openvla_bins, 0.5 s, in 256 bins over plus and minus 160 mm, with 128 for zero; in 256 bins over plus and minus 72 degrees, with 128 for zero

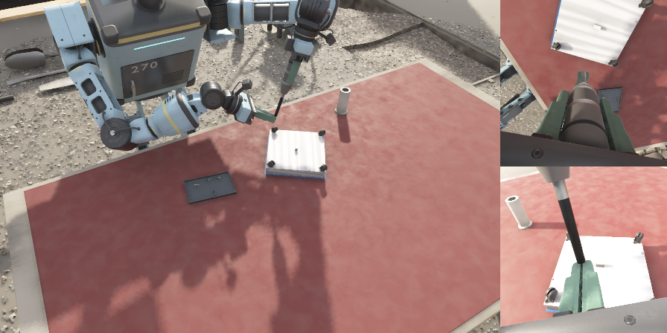R 69 -155 1264, 88 29 37, 14 59 -79, 1. L 119 -270 1186, -27 79 55, 2 58 -81, 36. Base. Camera 909, 1 -72 -70

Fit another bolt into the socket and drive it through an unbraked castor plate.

128 129 128 128 128 128 37 128 128 128 128 128 128 2 128 128 128
